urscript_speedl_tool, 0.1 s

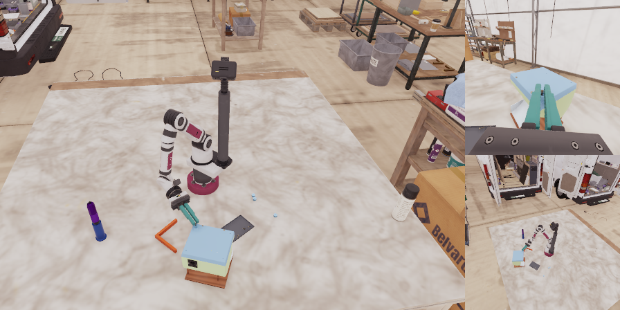R -117 1073 907, 60 16 -79, -80 1 -60, 6. Camera 1292, 2 63 78, 100 -3 0

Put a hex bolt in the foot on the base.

speedl(in_tool([-0.010, 0.000, 0.002, 0.00, 0.00, 0.00]), a=5)
rq_move(255)
